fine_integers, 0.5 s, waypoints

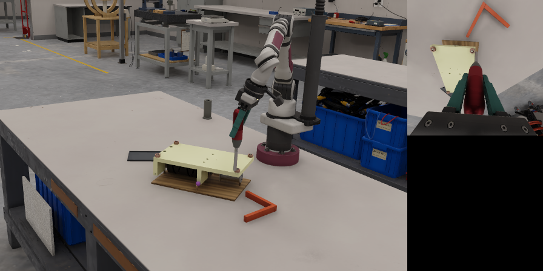R 390 192 234, 17 -29 -94, 87 50 0, 33. Camera 1306 1280 699, -56 -77 -32, -81 58 4
38986,19240,23445,14147,24483,-2456,3319

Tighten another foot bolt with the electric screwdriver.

36979,17826,25196,14165,24480,-2479,14
